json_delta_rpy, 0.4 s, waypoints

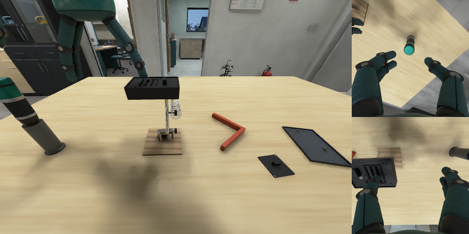R 460 147 220, 0 -1 -100, -4 100 -1, 126, tips 0 -74 146, 12 73 147, -12 73 147. L 435 371 280, -1 -3 -100, -51 86 -2, 59, tips 0 39 146, 12 -38 146, -12 -37 146. Base. Head 0 35. Camera 196 0 286, 82 0 -58, 0 -100 0

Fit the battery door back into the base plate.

{"right": {"position": {"x": 12.0, "y": -44.9, "z": 17.2}, "thumb": {"thumb_x": 0.0, "thumb_y": -0.2, "thumb_z": 0.4}, "index": {"index_x": 0.0, "index_y": 0.3, "index_z": -0.6}, "middle": {"middle_x": 0.0, "middle_y": 0.2, "middle_z": -0.6}}, "left": {"position": {"x": -0.1, "y": 0.0, "z": 0.2}, "grip": 0.48, "thumb": {"thumb_x": 0.0, "thumb_y": 1.0, "thumb_z": -0.2}, "index": {"index_x": 0.0, "index_y": -0.3, "index_z": 0.0}, "middle": {"middle_x": 0.0, "middle_y": -0.3, "middle_z": 0.0}}, "base": {"forward": 0.2, "left": 0.0, "turn_left": 0.0}}
